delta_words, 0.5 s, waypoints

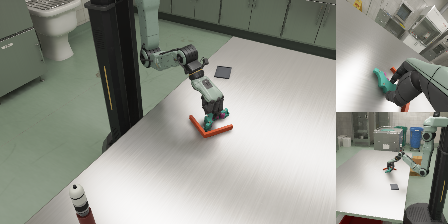R 173 751 923, 3 100 -6, 65 -6 -75, 9, tips 17 37 148, 21 76 150, 8 54 76, -13 52 68. Base. Camera 1542, -1 63 78, 100 1 0

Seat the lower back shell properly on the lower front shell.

R down 1 tipaway 0 close 9t502510497i501491498m500500501r500500500 B500500500
